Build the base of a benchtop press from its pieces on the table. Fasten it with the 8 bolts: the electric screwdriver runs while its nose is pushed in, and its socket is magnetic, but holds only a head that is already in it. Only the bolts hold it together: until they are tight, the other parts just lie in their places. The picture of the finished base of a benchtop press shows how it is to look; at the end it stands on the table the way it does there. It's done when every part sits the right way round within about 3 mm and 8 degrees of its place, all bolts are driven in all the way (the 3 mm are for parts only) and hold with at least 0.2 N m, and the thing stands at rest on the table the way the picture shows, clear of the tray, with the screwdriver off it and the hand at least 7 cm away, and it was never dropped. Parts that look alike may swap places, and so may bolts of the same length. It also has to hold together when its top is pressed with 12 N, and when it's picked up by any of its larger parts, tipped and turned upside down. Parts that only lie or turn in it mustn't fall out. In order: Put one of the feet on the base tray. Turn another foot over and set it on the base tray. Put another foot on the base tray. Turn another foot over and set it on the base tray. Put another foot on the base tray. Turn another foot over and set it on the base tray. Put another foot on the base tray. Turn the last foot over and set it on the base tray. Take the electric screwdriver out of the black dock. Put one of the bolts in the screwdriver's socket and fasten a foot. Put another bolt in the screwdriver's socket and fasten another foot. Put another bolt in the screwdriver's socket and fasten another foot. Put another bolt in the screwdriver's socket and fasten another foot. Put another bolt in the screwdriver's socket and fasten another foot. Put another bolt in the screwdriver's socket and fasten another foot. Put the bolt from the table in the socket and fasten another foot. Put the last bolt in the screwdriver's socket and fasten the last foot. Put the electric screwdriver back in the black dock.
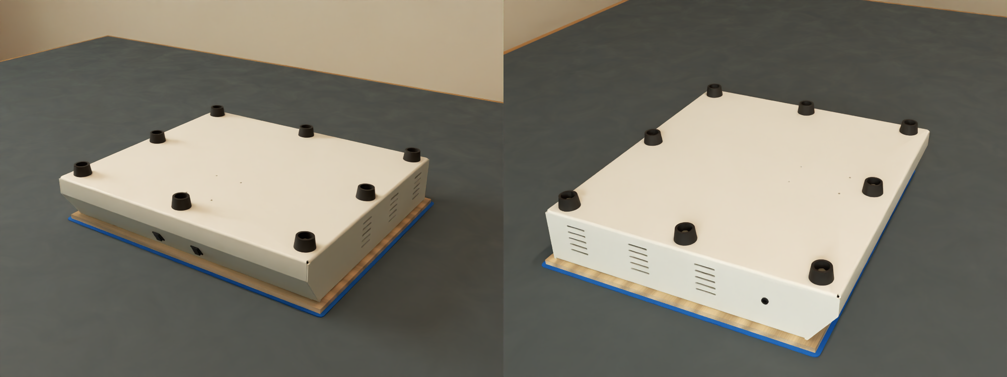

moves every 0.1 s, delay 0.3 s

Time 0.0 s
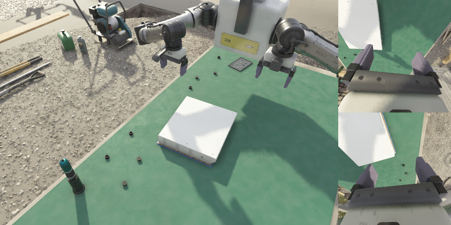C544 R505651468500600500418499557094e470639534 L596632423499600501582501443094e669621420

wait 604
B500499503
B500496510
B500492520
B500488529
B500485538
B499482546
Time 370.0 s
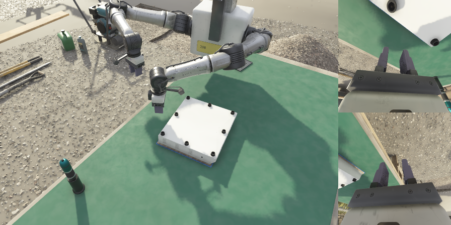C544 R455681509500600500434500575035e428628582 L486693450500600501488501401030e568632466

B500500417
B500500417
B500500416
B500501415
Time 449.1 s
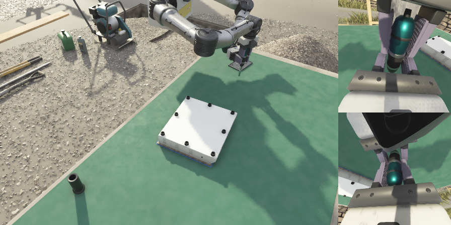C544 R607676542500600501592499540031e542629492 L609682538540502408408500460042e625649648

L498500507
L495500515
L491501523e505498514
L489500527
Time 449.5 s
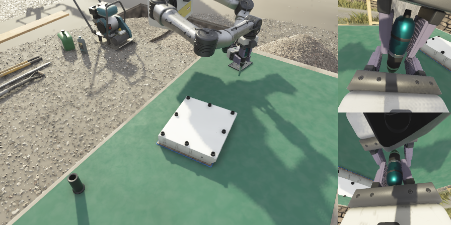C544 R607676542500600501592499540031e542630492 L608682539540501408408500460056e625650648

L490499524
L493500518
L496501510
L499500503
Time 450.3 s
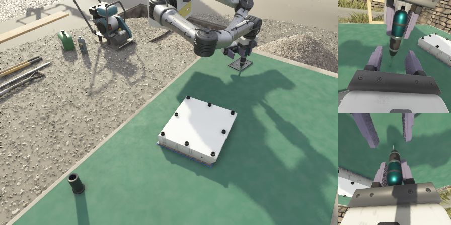C544 R607676542500600501592499540031e542630492 L603682553540501408408500460056e627650658

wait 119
R500498500 L500500500500500500497
R500493500 L501501501501498501507
R500488500 L502502501503494502490
R500483500 L503503501504491504500
R500478499 L504503502504489505488
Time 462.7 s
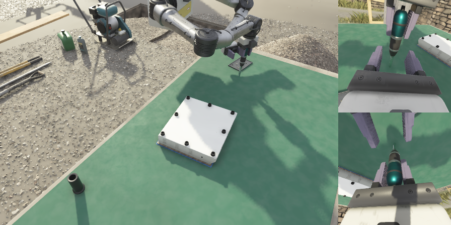C544 R607675542500600501592499540031e542630492 L603682553541502409409500459056e627650658

R501476499 L505504503504486505500
R500476500e501485500 L505505504505484505481
R500475500 L505505504506484506500
R498476499500498500500 L505506503506484506489
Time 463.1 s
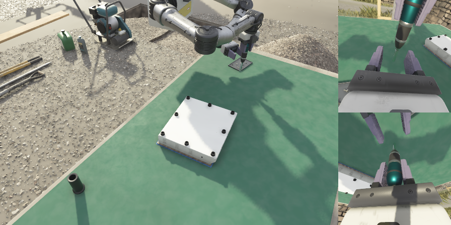C544 R607667542501600502592499540031e542626492 L604684554553509416416497447052e626652656

R493483496500494500500 L505506504506483506500
R489488494500491500500 L504505505505483506494
R486492493500489500500 L503505505505484506500
R485494494500488500500 L503505505505484506495e493508486
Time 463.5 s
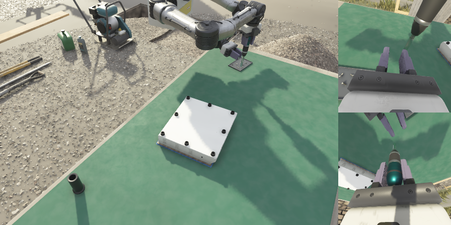C544 R606657542501600501591499542031e542621492 L607686555570522432432495427027e623655651

R485495494500487500500 L504505505505484507500
R485495493500487500500 L504505504505484507496
R485494493500487500500e486494492 L503505504504484507500
R484495492500487500500 L503505505503483507500
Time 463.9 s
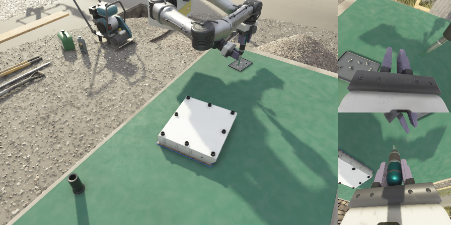C544 R600655539500600501582499557031e537619488 L608689558582533453452496412016e619660645

R484495492500488500500 L503505505502483508500
R485496493500488501500 L502506505501484508497e493510489
R485494493499487500500 L501505504500484508500e503485481
R485494493500487500500 L502505504500484508500e511457474
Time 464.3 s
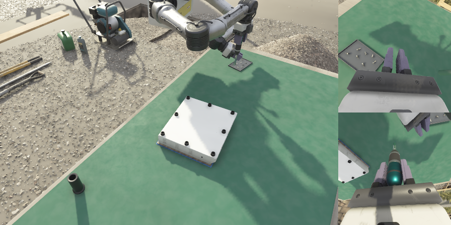C544 R593653535500600502569499572031e531618485 L610691560586545477476497403012e615663640

R486494492500488500500 L504503504500484508500e509458477
R485496492500488500500e485496494 L504504505500483508500e503475485
R483495494500487500500 L501505506500483509500e500484489
R483494494500487500500 L500504505499484509500e499488492
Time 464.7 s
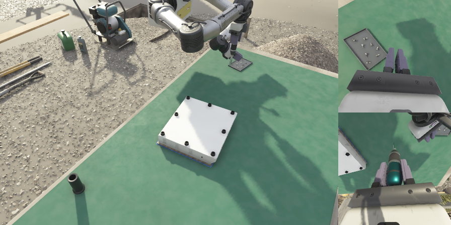C544 R586650532500600501554499584031e525618482 L610693562583555497500495400008e615657632

R485495493500488500500 L501505504499484508500e499494495
R486495493500488500500 L502505503498484508500e499497496
R485495493500488500500 L501505503497484508500e499499498
R484494493500487500500 L500504504497484508500e500500499
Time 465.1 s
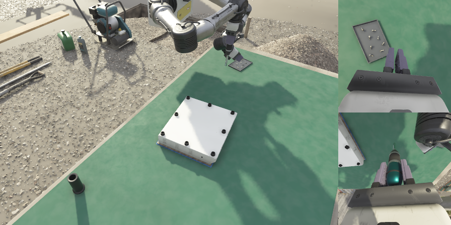C544 R579649529500600501537499593031e518617479 L611695565573566517526496403008e616648627

R484495492499487500500 L500505504497484508500e500499500
R485495493499488500500 L501504503496484507500e501497500
R487495494500489500500 L501504503495484506500e502495501
R488496494500490501500 L501505503495484506500e503496502
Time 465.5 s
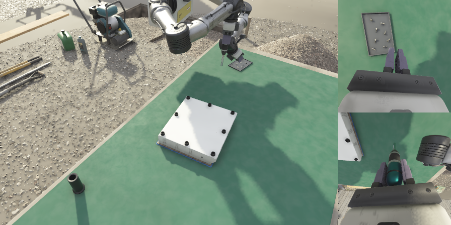C544 R572647525500600501518499598031e510616477 L611698566559575530549496413008e616648626

R489496495500491501500 L501505503495484506500e504495503
R491496496500493500500 L501505502494484506500e504495504
R494497497500495500500 L501504502493484505500e505494505
R496498498500496500500 L501504502493484505500e505493505
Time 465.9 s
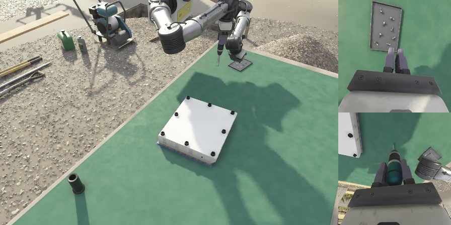C544 R567645523499600500502500600031e504616475 L611700568543582537569496428008e617646626

R498499499 L501505502493484505500e505494506
L501505501493484504500e506495507
L500505501493484504500
L500503501493484504500
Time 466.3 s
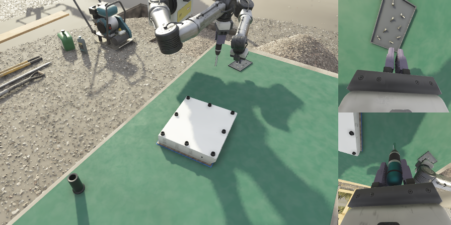C544 R564644521499600500494500600031e500616475 L612702569527589537585496448008e619644629

L501503502492484503500
L501505501492484503500
L502505501492484502500
L502504501492484501500e504504513
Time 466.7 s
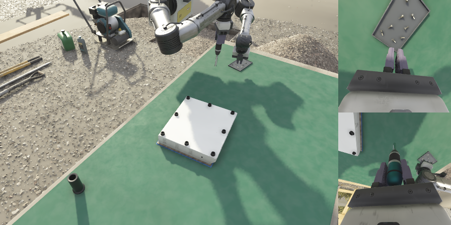C544 R564644521499600500494500600031e500616475 L612704569513594532596496471008e621644632

L502504501492484501500
L502504500492484500500
L502504501492484499500
L502504501492484499500
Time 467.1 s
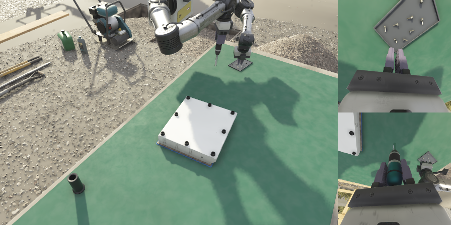C544 R564644521499600500494500600031e500616474 L612706570504597522600497496008e622647638

L503504500492484498500
L503504500492484498500e500512514
L502504500492484498500
L503504501492484498500
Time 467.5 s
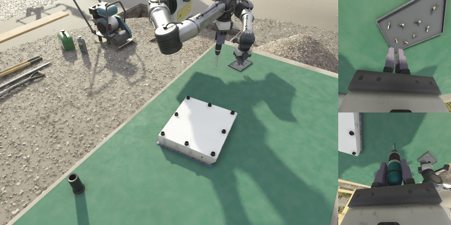C544 R564644521499600500494500600031e500616475 L613708570502599511598496521008e623650645

L503503501492485498500
L503503501492485498500
L502503500493487498500
L503503500494489498500
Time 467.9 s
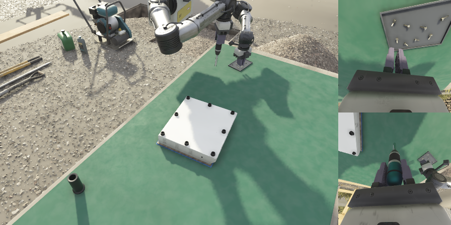C544 R564644521499600500494500600031e500616475 L615709570504600499589497545008e623655650

L502502500496491499500
L501501500497494500500
L501500500
hold
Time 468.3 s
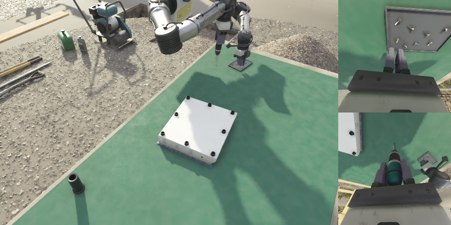C544 R564644521499600500494500600031e500616475 L616710570508599490579500561008e623658655

hold
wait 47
L500502500
L501508501500501499500
L501514501
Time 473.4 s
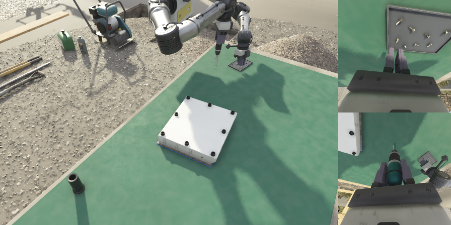C544 R564644521499600500494500600031e500616475 L616711570508599489577501564008e623659656

L500516501500501500500
L500515500
L500510500500501500500
L500506500
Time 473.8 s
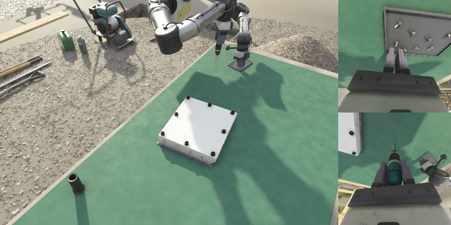C544 R564644521499600500494500600031e500616475 L616715571509599489578500563008e622661657

hold
hold
hold
hold
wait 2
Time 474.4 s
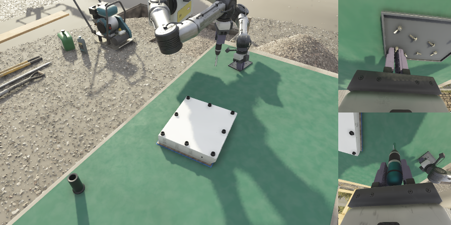C544 R564644521499600500494500600031e500616475 L616718571508599489579501562008e621663657

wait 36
L500502500500500500492
hold
hold
hold
L500500500
L500493500
L500485500500498501500
L501484502502494503500
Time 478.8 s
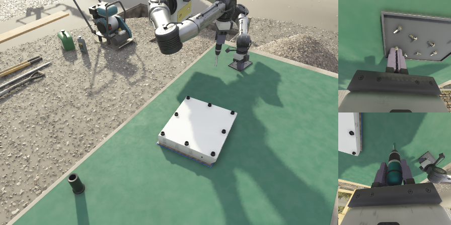C544 R564644521499600500494500600031e500616475 L616718571508599489579501562002e621663657

L501487503504490505500
L500492503504487506500
L499495504505485507500
L499496505505485508500
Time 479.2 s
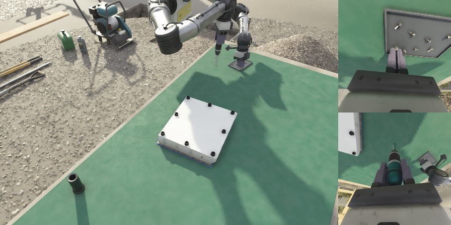C544 R564644521499600500494500600031e500616475 L616714571506599490576502565002e622661657

L500496505505485508500
L500496504505485508500e500498498
L500496504505485509500
L500496504505485509500
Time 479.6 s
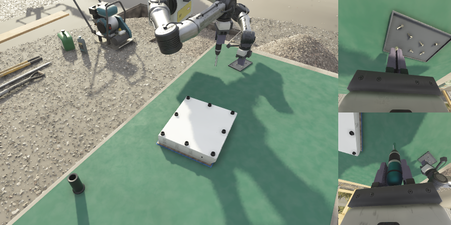C544 R564644521499600500494500600031e500616475 L616711573497600497560504580002e622661656

L499497504504484509500
L499496503503484509500
L499496503503485509500
L500495503502485509500
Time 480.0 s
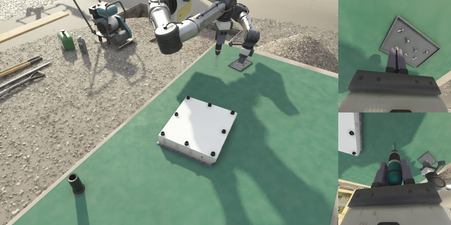C544 R564644521499600500494500600031e500616475 L616709575484599503539504592002e621661655

L500495503501484509500
L500496503500484509500
L499496503499485510500
L499495502498485510500
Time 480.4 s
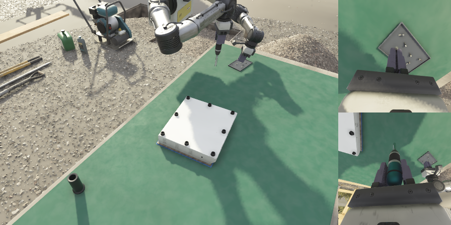C544 R564644521499600500494500600031e500616474 L615707576470595501516504599002e621663657

L500495502498485509500
L500495502498485509500
R501499501 L500495501498485510500
R504499504500501500500 L500495501498485510500
